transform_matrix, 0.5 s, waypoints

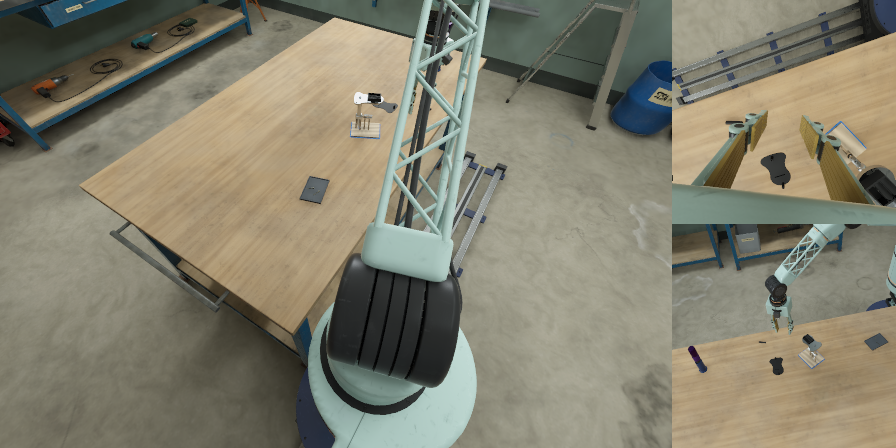R 333 -950 109, 1 2 -100, 45 89 2, 66. Base. Camera 19 149 825, 31 -49 -81, -84 -54 0
matrix: -0.894 0.448 0.005 0.333 0.448 0.894 0.019 -0.950 0.004 0.019 -1.000 0.109; gripper: 0.066
base: 0.000 0.000 0.000

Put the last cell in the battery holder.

matrix: -0.936 0.351 0.000 0.321 0.351 0.936 -0.001 -0.962 -0.001 -0.001 -1.000 0.068
